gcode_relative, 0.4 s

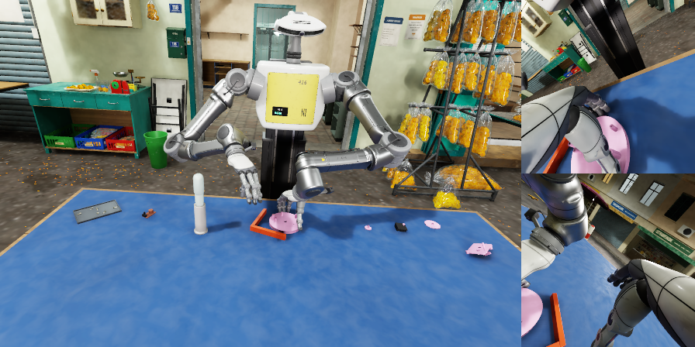R 563 -147 152, 31 15 -94, 86 39 34, 104, tips 9 -10 133, 25 112 135, 6 113 135, -11 113 131. L 467 13 15, -1 0 -100, 92 40 -1, 104, tips 7 23 126, 25 -103 136, 7 -104 135, -11 -104 131. Base. Camera 1386 -120 628, -90 0 -43, -2 100 5

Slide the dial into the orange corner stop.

T2 G91 G1 X5.1 Y-8.6 Z0.1
